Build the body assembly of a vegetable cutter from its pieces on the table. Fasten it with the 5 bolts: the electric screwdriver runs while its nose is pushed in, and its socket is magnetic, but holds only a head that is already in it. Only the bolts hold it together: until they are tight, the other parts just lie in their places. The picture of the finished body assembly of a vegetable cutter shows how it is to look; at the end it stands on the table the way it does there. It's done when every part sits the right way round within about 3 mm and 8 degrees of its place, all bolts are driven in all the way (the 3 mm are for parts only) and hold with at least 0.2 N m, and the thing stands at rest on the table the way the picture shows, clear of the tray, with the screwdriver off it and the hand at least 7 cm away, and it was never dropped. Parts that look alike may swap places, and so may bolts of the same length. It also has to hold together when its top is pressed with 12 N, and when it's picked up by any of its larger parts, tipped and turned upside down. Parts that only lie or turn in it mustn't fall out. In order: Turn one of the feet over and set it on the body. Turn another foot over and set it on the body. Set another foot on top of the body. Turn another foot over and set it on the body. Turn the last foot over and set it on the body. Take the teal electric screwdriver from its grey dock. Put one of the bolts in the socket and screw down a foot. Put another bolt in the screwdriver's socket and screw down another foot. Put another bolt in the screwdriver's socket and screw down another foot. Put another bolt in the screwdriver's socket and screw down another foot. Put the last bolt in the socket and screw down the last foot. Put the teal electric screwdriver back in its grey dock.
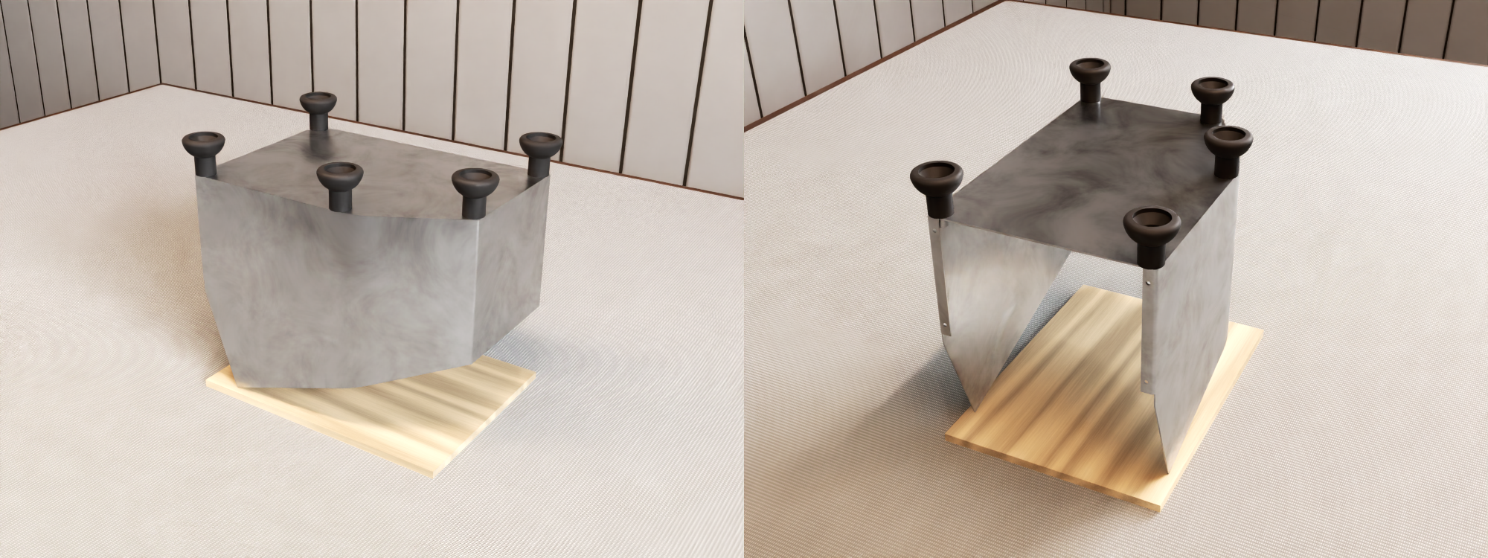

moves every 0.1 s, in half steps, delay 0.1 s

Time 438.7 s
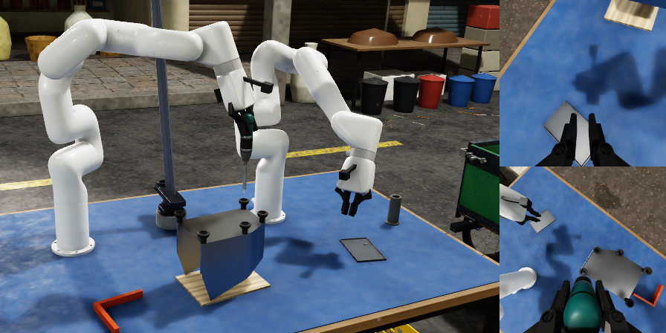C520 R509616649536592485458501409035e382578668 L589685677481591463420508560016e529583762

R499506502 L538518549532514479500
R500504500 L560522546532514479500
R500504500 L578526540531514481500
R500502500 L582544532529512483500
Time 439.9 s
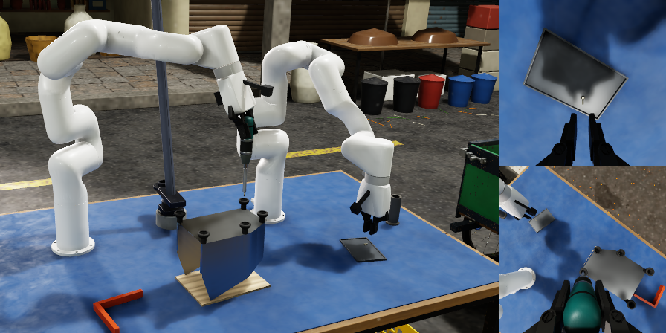C520 R509618649536592485458501409035e382578668 L610706690499600500432500573016e541579731

L500504500
hold
L500502500
hold
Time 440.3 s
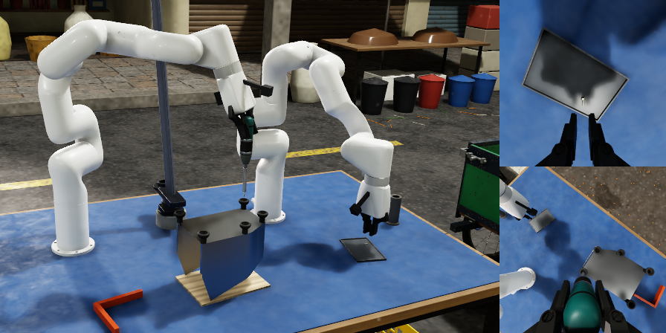C520 R509618649536592485458501409035e382578668 L610706690499600500432500573016e541579730

hold
hold
hold
hold
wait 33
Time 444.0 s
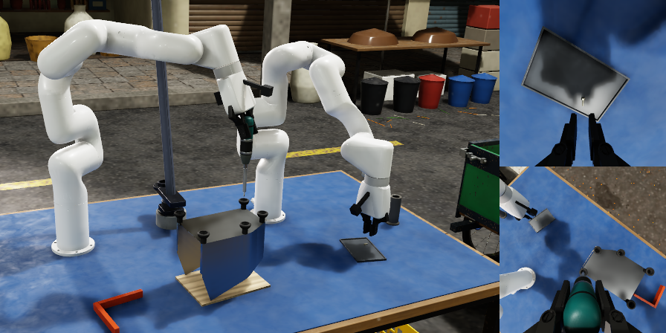C520 R509618649536592485458501409035e382578668 L610706690499600500432500573016e541579730

hold
hold
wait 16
L500500500501500498496
R500506500 L494502495
